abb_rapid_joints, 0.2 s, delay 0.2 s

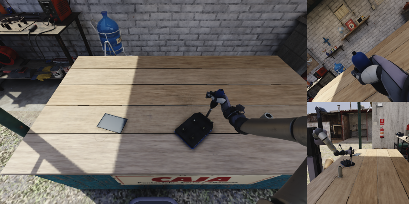R joints 118 55 8 93 -77 56 98, 576 -272 191, 51 86 0, 86 -51 -2, 0, tips 12 40 101, 18 39 104, 4 39 102, -10 38 100. Torso joints 754. Base. Head 0 50. Camera 128 -3 662, 64 0 -77, 0 -100 0
MoveAbsJ [118.0,54.8,8.2,92.9,-77.4,56.0,97.5], vmax, fine, tool0;
g_MoveTo 0.0;
Set_thumb [12.0,39.7,101.1];
Set_index [17.8,39.5,103.7];
Set_middle [3.7,38.8,102.3];
Set_ring [-9.8,37.7,99.6];
Set_torso [753.8];
Set_base [0.0,0.0,0.0];
Set_head [0.0,49.9];

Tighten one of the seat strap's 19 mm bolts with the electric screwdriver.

MoveAbsJ [118.8,55.0,7.8,93.9,-77.2,55.7,96.8], vmax, fine, tool0;
Set_thumb [22.9,62.6,88.2];
Set_index [14.8,13.6,85.8];
Set_middle [4.1,34.3,99.4];
Set_ring [-9.8,37.5,99.5];
Set_base [0.0,0.1,0.0];
